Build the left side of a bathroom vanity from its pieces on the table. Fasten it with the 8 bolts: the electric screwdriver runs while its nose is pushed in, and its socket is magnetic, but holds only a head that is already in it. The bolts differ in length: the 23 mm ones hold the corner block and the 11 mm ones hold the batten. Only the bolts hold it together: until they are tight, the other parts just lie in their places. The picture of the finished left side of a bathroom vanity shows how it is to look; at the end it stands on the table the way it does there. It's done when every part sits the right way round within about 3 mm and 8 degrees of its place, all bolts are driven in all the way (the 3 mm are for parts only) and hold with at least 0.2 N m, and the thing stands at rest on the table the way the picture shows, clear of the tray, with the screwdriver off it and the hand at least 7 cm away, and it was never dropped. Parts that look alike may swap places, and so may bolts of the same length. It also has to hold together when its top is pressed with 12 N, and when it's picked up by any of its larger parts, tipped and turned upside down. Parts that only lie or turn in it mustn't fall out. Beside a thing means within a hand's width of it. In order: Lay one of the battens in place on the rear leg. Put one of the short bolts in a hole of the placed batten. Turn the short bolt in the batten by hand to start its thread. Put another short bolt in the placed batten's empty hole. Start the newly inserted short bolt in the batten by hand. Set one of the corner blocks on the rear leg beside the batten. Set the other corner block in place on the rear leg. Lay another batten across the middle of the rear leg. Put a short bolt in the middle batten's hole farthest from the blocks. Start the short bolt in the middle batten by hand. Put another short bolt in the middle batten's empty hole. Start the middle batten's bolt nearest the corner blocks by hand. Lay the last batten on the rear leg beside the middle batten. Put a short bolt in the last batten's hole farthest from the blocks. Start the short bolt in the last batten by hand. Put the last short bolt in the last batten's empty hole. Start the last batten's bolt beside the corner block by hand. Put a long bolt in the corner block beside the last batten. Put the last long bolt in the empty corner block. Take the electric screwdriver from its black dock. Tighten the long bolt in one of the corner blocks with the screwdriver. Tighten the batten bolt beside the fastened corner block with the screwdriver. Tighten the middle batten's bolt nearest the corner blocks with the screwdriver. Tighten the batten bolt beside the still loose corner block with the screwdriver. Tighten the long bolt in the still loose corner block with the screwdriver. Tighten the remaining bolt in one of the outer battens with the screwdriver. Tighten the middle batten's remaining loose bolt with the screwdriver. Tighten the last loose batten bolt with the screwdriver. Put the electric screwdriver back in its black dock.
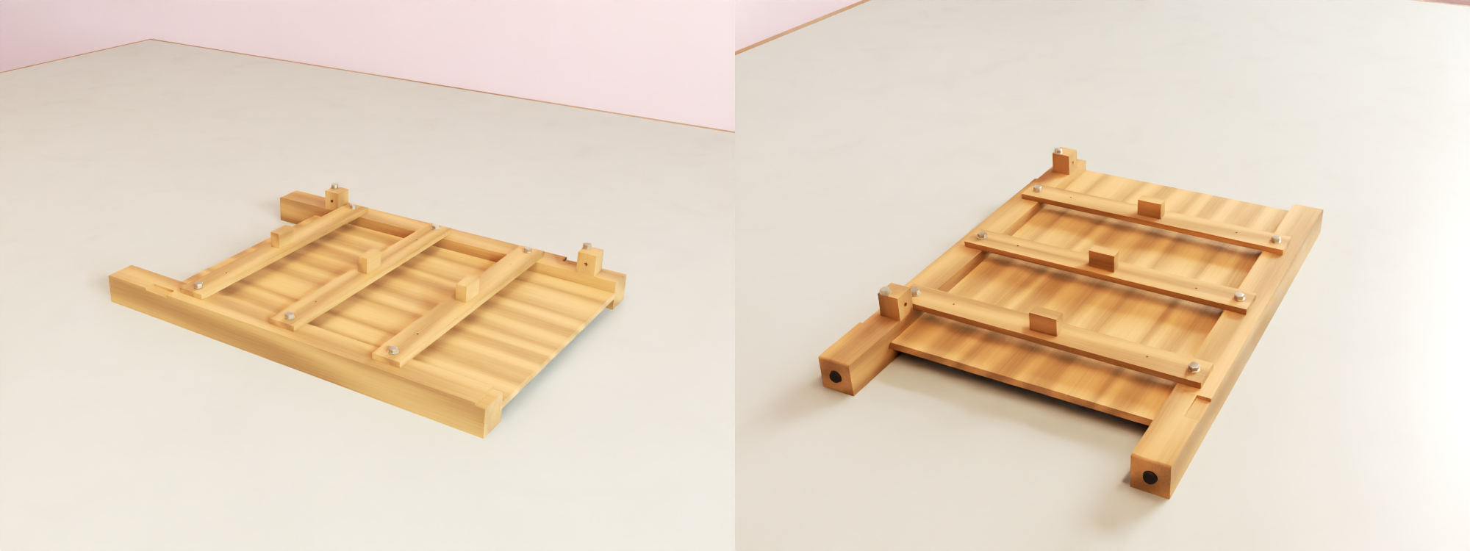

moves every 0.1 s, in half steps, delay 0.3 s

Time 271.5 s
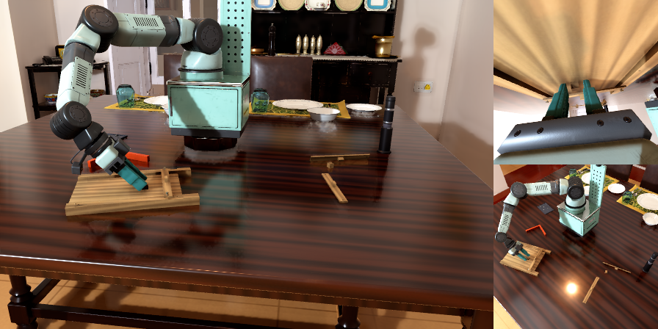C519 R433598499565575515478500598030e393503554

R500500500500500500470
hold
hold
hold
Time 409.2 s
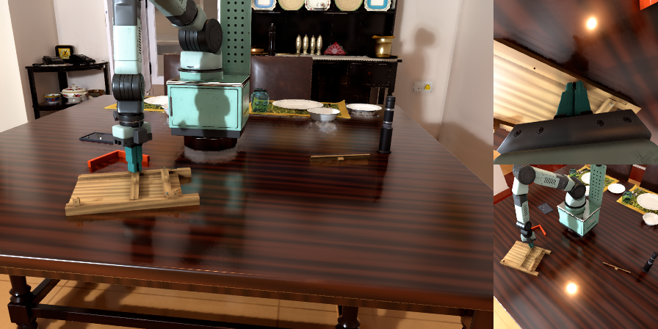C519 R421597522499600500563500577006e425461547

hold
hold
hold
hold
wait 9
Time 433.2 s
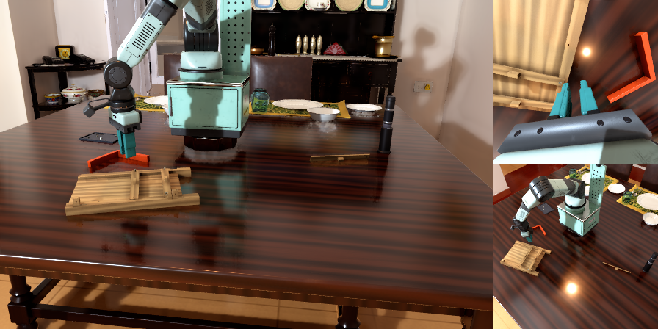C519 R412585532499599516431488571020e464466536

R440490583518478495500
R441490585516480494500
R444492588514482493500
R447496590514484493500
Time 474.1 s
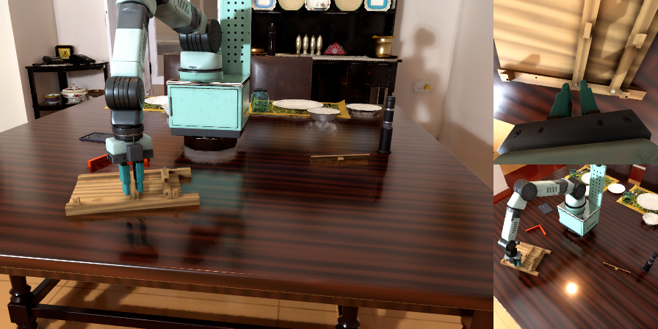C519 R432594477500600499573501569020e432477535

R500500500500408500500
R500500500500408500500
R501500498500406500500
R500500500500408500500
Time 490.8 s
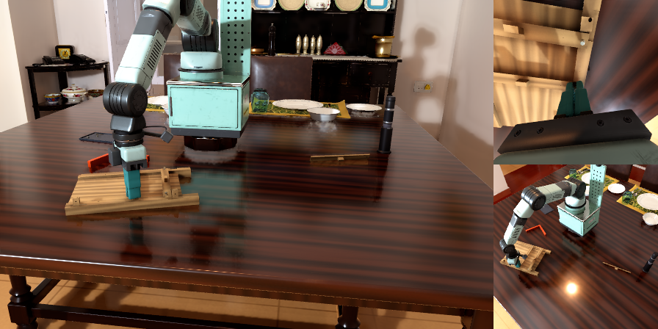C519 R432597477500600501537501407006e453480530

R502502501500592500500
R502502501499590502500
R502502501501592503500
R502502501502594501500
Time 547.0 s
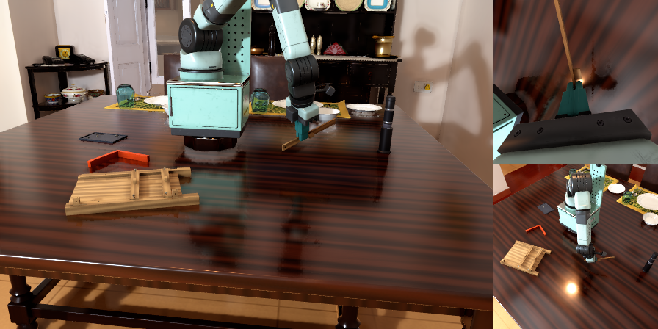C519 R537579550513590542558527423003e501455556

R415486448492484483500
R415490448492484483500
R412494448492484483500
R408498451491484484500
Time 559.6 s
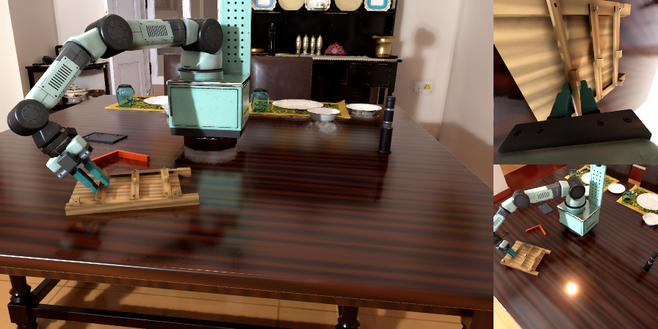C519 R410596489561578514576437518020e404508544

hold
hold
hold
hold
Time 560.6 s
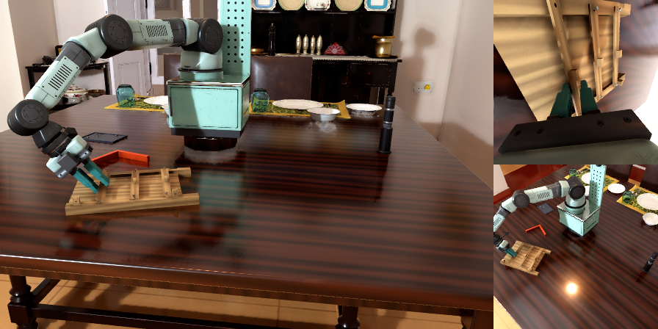C519 R410596489561578514576437518020e404508544

hold
hold
hold
hold
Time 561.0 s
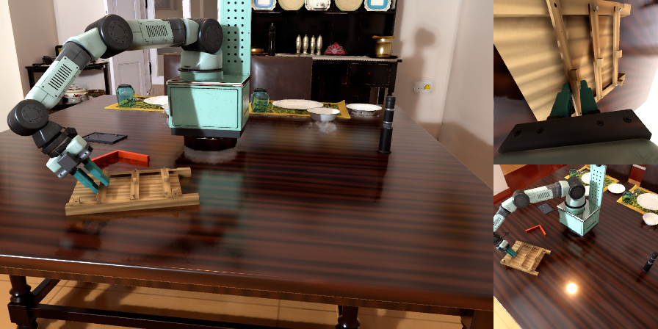C519 R410596489561578514576437518020e404508544

hold
hold
hold
hold
hold
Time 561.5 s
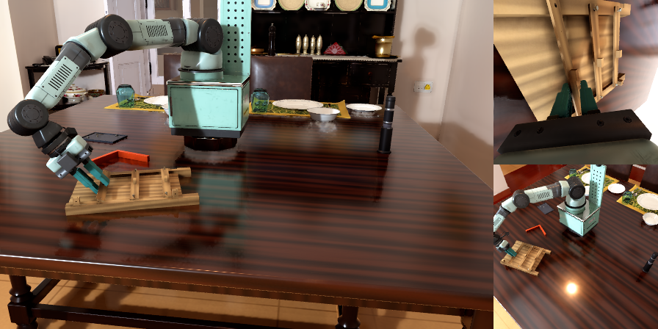C519 R410596489561578514576437518020e404508544

hold
hold
hold
R497502501
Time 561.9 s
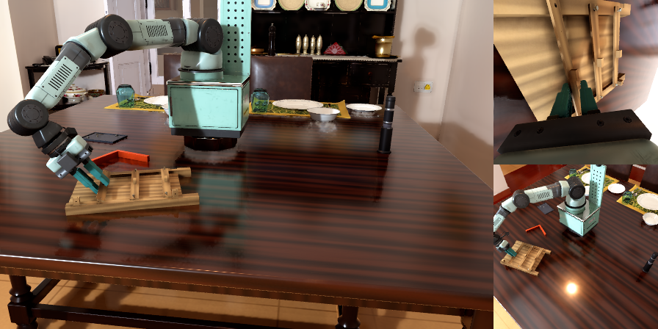C519 R410596489561578514576437518020e404508544

R496502499
R494502498
R492500497
R489500498
R488500499
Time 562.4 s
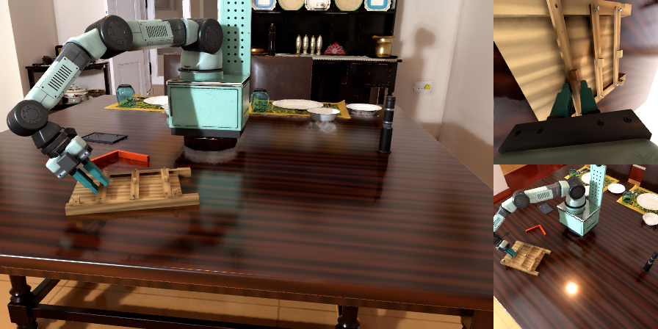C519 R409597489561578514576437518020e404509544

R488500499
R489494498502500504505
R497482498504498515500
R504476501509494533500
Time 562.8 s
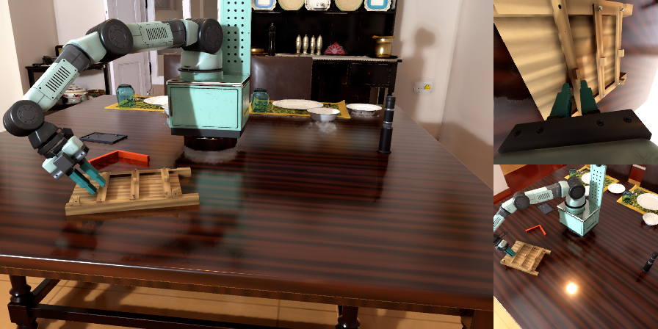C519 R407597489561578514576437518020e404512544

R514478512515490553500
R516480523519486568497
R504484529520488571500
R496492528517490564500
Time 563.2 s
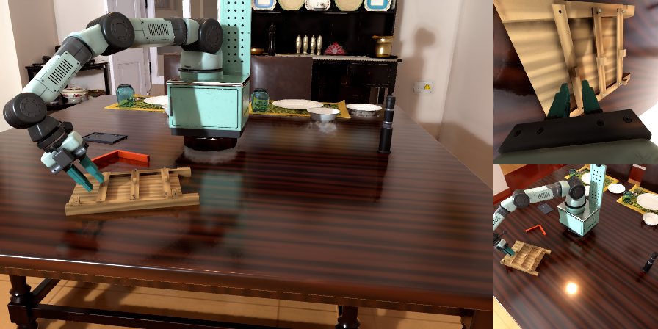C519 R407593489546586520585450517025e411497540

R490506522512492547507
R489514512506494528500
R494512506
hold
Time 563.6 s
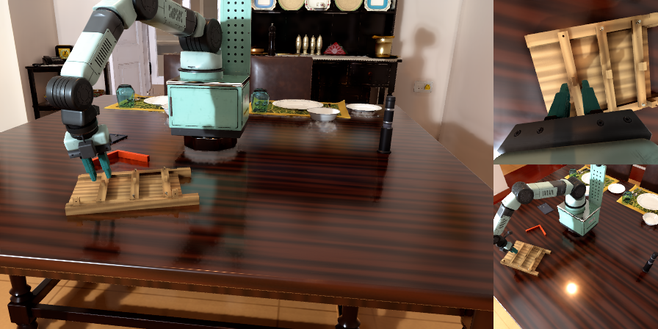C519 R408591495500594533597492521025e430483534

R500500500500500500500
hold
hold
hold
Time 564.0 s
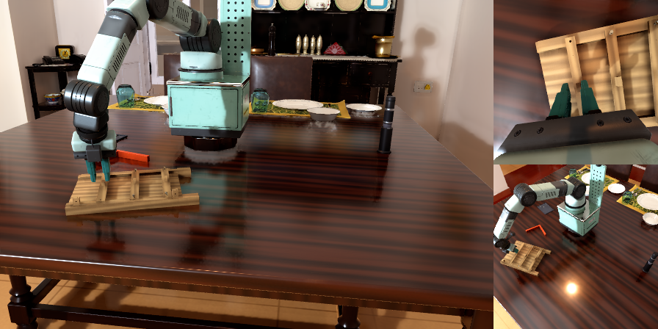C519 R406593496492594534597500523022e433484533

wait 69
R503502502
R508504506500498500500
R509508504
R506512502
R503514499
R501510498
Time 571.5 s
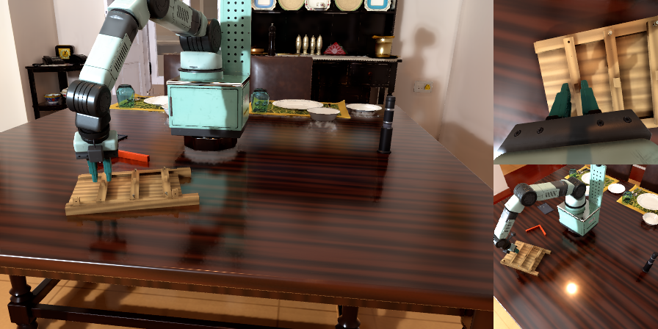C519 R408593497491594534597500524022e434483533

hold
hold
R502500501500500500478
hold
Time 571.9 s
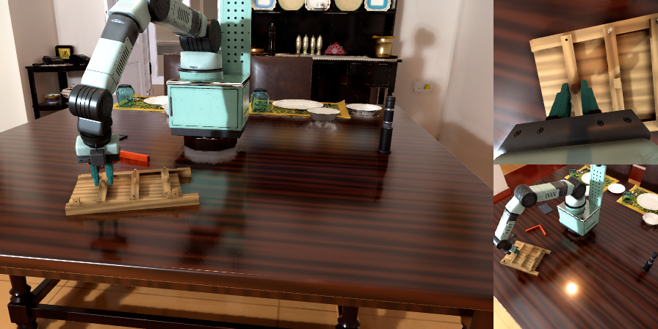C519 R408595496491594534597500524022e434485532

R500500500
hold
hold
hold
hold
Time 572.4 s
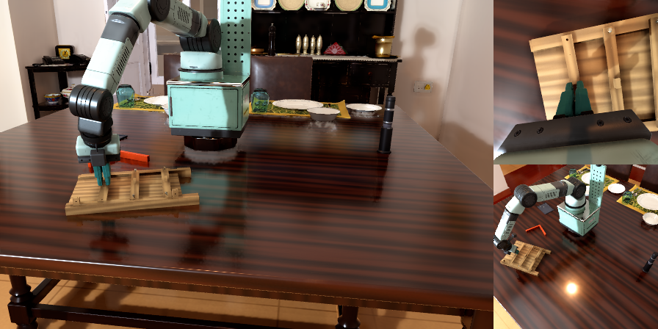C519 R408595496491594534597500524007e434485532

R497500498500502500500
R495500497
R494500498
hold
hold
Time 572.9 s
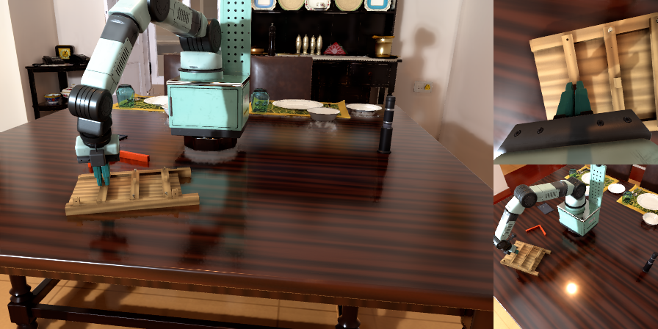C519 R407595496492593534597500523007e433485532

hold
hold
hold
hold
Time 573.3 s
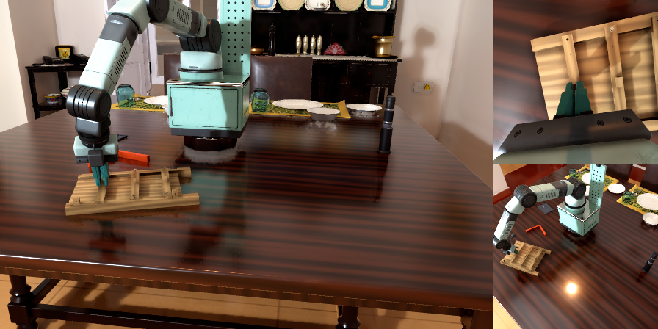C519 R407595496492593534597500523007e433486532

hold
hold
hold
hold
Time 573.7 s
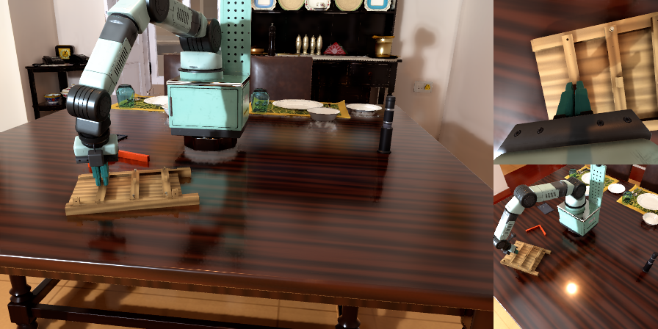C519 R407595496492593534597500523007e433486532

hold
hold
hold
hold
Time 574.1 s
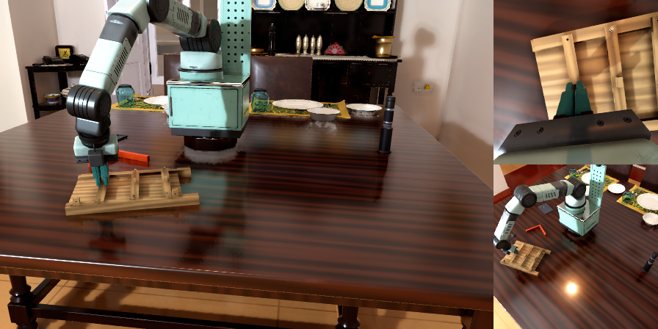C519 R407595496492593534597500523007e433486532

hold
hold
hold
hold
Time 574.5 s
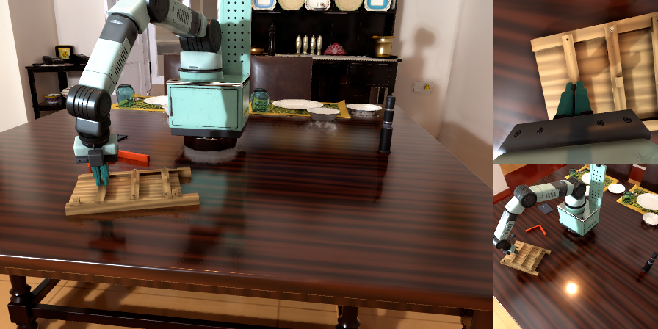C519 R407595496492593534597500523007e433486532

hold
hold
hold
hold
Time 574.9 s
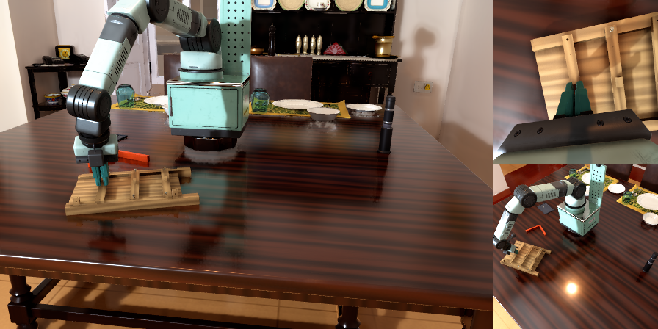C519 R407595496492593534597500523007e433486532

hold
hold
hold
hold
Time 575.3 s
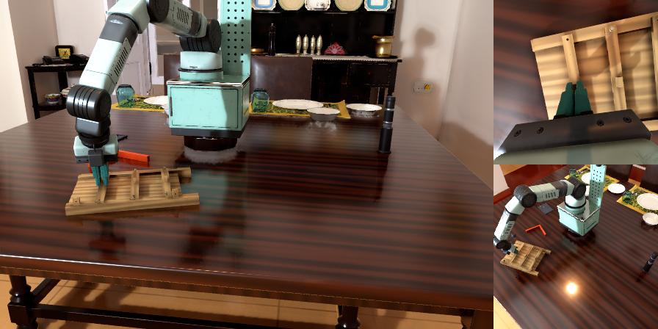C519 R407595496492593534597500523007e433486532

hold
hold
hold
hold
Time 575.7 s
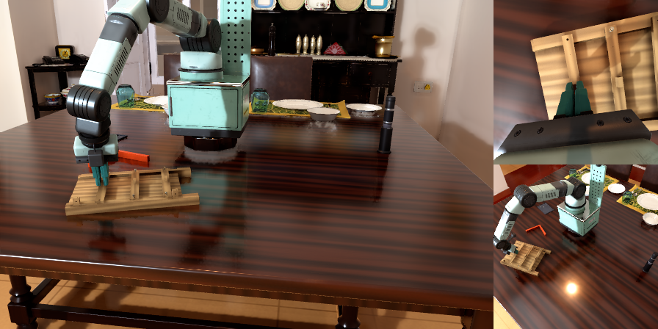C519 R407595496492593534597500523007e433486532

hold
hold
hold
hold
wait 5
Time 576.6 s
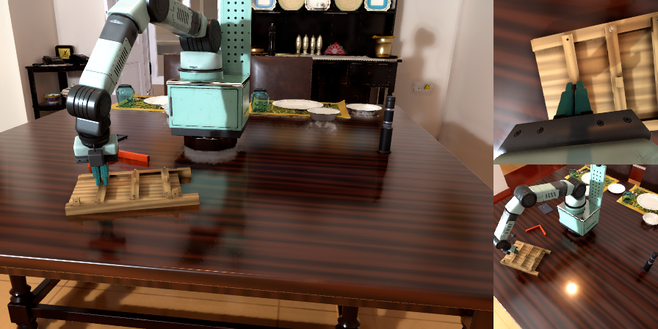C519 R407595496492593534597500523007e433486532

hold
hold
hold
hold
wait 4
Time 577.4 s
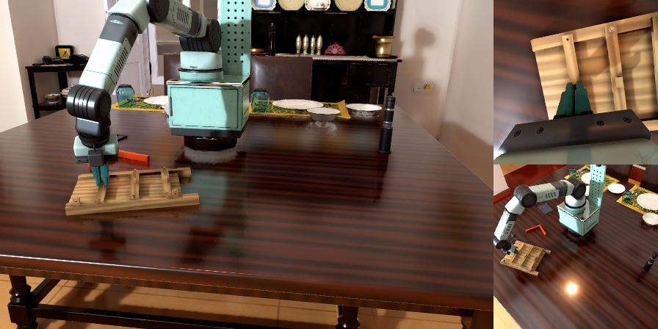C519 R407595496492593534597500523007e433486532

hold
hold
hold
hold
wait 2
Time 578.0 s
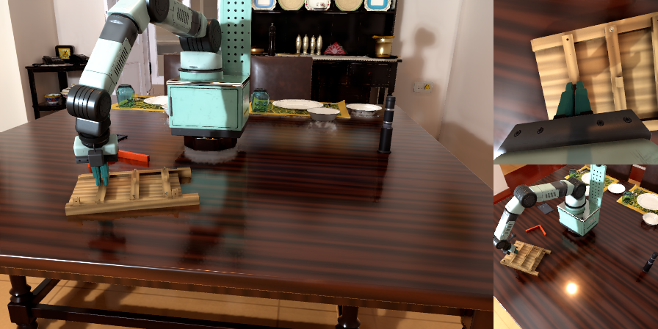C519 R407595496492593534597500523007e433486532

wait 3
R498500499
hold
R498500499
hold
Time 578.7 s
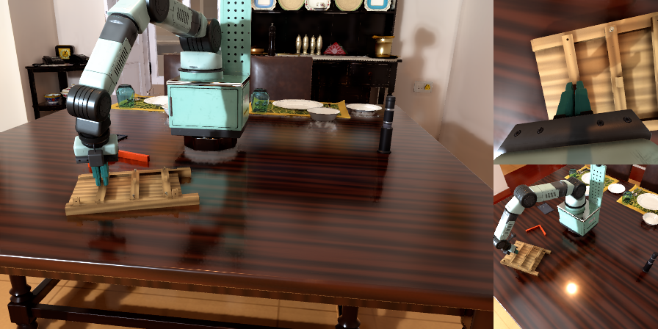C519 R407595496492594534597500523007e433486532

hold
hold
hold
hold
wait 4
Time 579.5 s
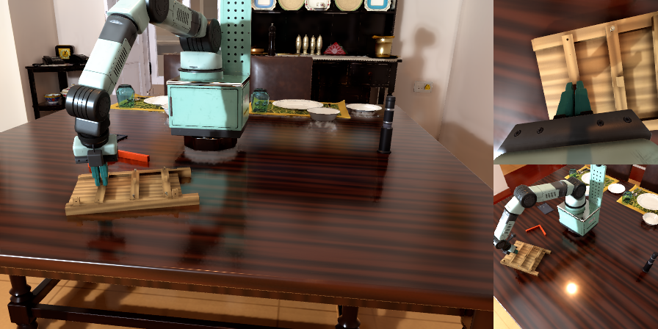C519 R407595496492594534597500523007e433486532

hold
hold
hold
hold
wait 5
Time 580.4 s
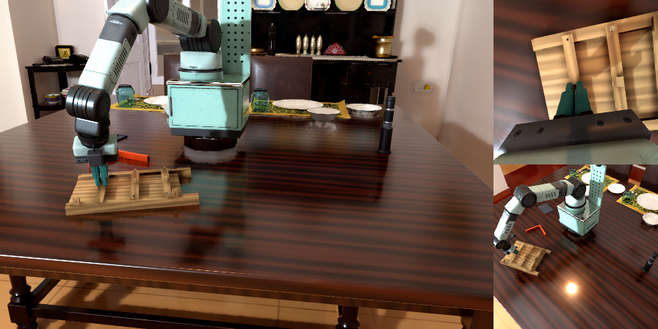C519 R407595496492594534597500523007e433486532

hold
hold
hold
hold
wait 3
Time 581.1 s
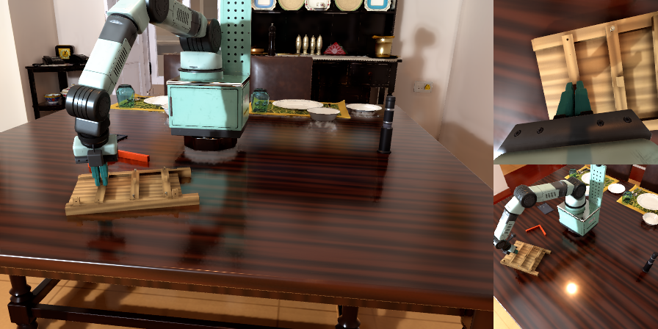C519 R407595496492594534597500523007e433486532

hold
hold
hold
hold
hold
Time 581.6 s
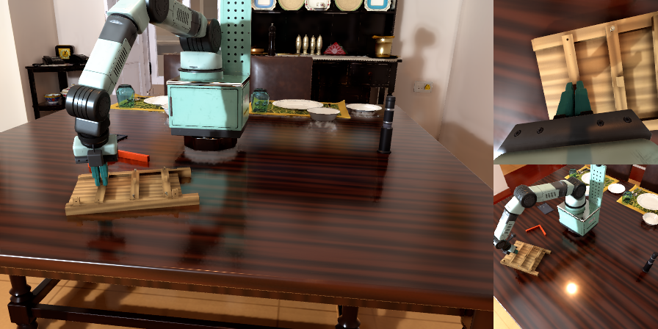C519 R407595496492594534597500523007e433486532

hold
hold
hold
hold
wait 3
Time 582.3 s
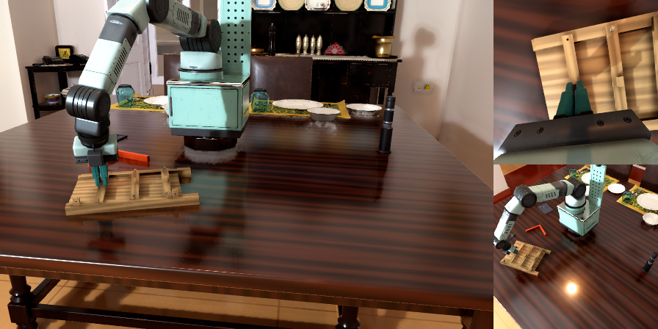C519 R407595496492594534597500523007e433486532

hold
hold
hold
hold
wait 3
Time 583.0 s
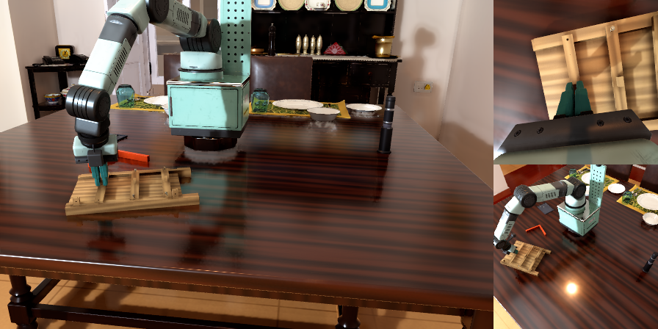C519 R407595496492594534597500523007e433486532

hold
hold
hold
hold
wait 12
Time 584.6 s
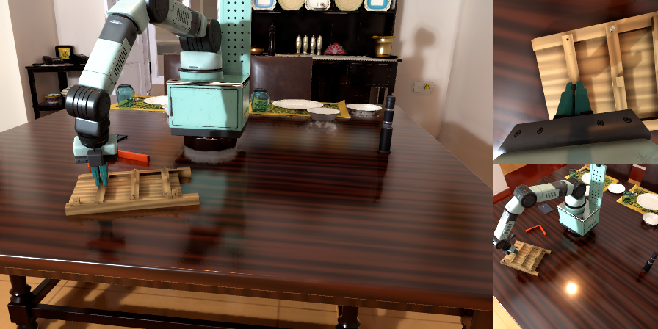C519 R407595496492594534597500523007e433486532

hold
hold
R500500500500500500514
R500500500500500500510
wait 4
